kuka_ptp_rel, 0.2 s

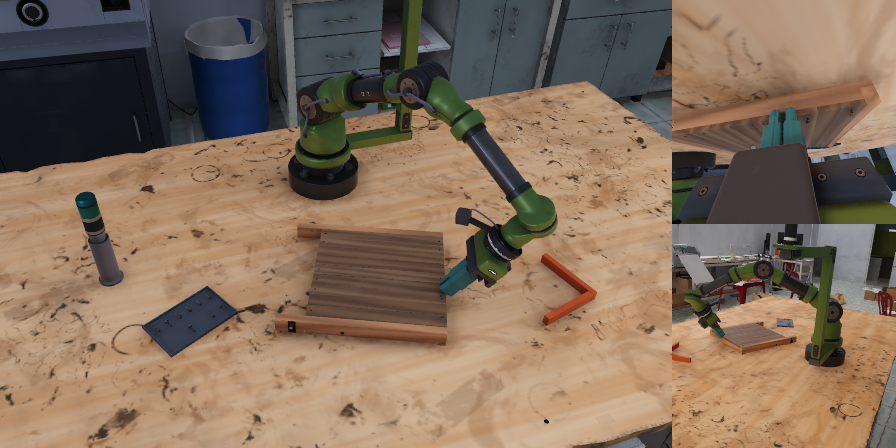R joints -25 58 -2 63 -54 105 -69, 460 113 42, -23 -53 -82, 92 -40 0, 6. Camera 1163 -335 857, -74 23 -64, 30 95 0

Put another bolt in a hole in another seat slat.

PTP_REL {A1 0.02, A2 -0.03, A3 0.02, A4 0.03, A5 0.03, A6 -0.05, A7 0.04}
GRIP(21.1)
